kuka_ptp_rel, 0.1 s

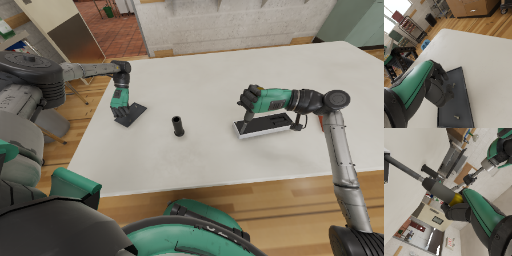R joints 32 18 -16 99 97 -74 -146, 525 3 196, 63 76 -15, -77 63 -3, 0, tips 36 66 101, 20 36 71, 5 35 69, -9 32 63, -22 32 59. L joints 96 53 -122 48 -69 103 -4, 429 521 22, -4 0 -100, 99 10 -4, 4, tips 18 -33 106, 18 -61 107, 6 -43 74, -10 -41 66, -22 -39 60. Torso joints 217. Base. Head 20 46. Camera 141 28 496, 53 24 -81, 34 -94 -5

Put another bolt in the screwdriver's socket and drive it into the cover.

R: PTP_REL {A1 0.23, A2 -0.29, A3 -0.20, A4 -0.89, A5 -0.06, A6 0.00, A7 -0.61}
L: PTP_REL {A1 -0.19, A2 -0.25, A3 0.02, A4 -0.47, A5 0.08, A6 0.05, A7 -0.22}
L: GRIP(3.8)
